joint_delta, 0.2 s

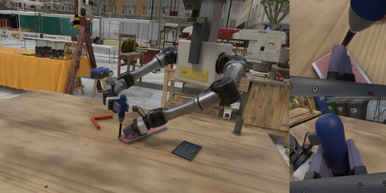R joints 55 25 -65 71 -28 36 -96, 647 -15 168, 25 97 1, 97 -25 2, 31. L joints 79 22 -118 85 -10 -24 -75, 633 4 45, 66 -57 -48, -65 -76 0, 0. Torso joints 289. Base. Camera 1240 689 501, -69 -66 -28, -71 70 9

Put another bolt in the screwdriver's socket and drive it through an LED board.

R511506497511500493518469 L500500500500501500500500 B500500500
